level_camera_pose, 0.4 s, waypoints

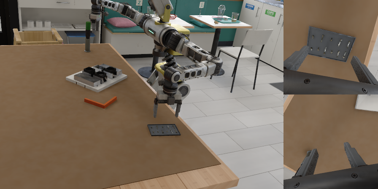R -272 594 2176, 1 100 -1, -22 -1 -98, 61. L 196 730 1289, 0 100 0, 98 0 21, 100. Base. Camera 818, 5 44 90, 99 -11 0
R432648794501600499478499402061 L549683572500600500598500521100 B500500500

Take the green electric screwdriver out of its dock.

R418638824500600500439500421060
